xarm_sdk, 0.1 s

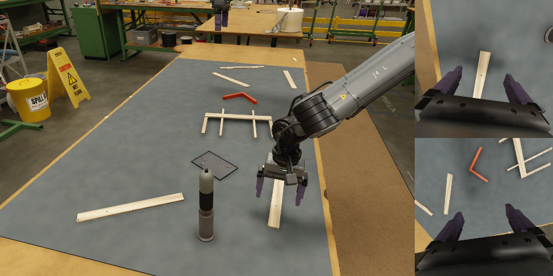R 597 -275 369, 0 0 -100, 0 100 0, 94. L 184 481 90, 0 0 -100, 100 5 0, 94. Base. Camera 182 1062 626, 29 -79 -54, -94 -34 1
right.set_servo_cartesian([596.7, -274.6, 368.7, 180.0, 0.1, 179.9])
right.set_gripper_position(850)
left.set_servo_cartesian([184.0, 481.0, 89.8, -179.8, -0.3, 92.9])
left.set_gripper_position(850)
base.move(0.0, 0.0, 0.0)

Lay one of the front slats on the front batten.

right.set_servo_cartesian([596.8, -274.7, 368.8, 180.0, 0.1, 179.9])
left.set_servo_cartesian([183.7, 467.1, 80.8, -179.8, -0.3, 92.9])
left.set_gripper_position(488)
base.move(-0.1, -0.2, 0.0)
